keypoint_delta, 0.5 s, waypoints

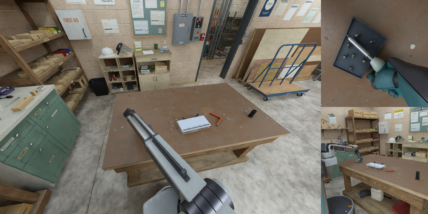R -146 847 708, 86 37 34, -39 92 -3, 0, tips 36 65 102, 19 31 73, 5 28 74, -8 26 68, -20 27 69. Base. Camera 872, 0 67 74, 100 0 0

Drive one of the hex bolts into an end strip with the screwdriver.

R503501494499502503499502503t498503499i500498490m500500500r500501492l502500482 B500500500
